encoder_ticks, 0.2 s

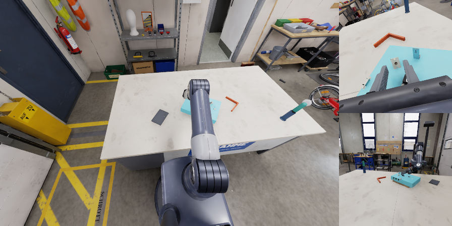R joints 6 82 52 -73 67 -52, 638 -259 106, 0 -89 -46, -100 0 0, 37. Torso joints 586. Base. Head -6 54. Camera 15 146 843, 58 -6 -81, -10 -99 0
2117,2980,2635,1216,2811,1460,37,586,0,0,2048,1981,2662

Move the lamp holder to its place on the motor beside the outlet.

2121,2987,2628,1214,2808,1459,37,586,0,0,2048,1980,2662
